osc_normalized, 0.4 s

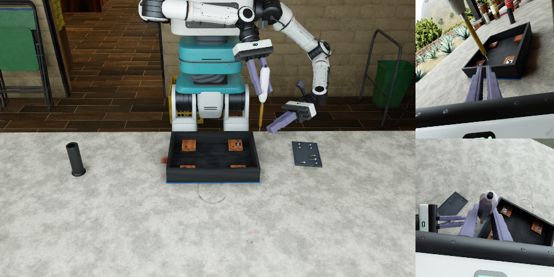R 462 171 258, 60 25 -76, 38 -93 0, 28. L 447 217 94, 57 -79 -23, -81 -49 -33, 9. Base. Camera 1538 -31 781, -83 1 -56, 1 100 0

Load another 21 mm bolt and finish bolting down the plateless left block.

[-0.055, -0.461, -0.009, 0.004, 0.011, 0.036, 1.00, 0.027, 0.070, -0.028, 0.374, -0.230, -0.134, 0.85, 0.000, 0.000, 0.000]
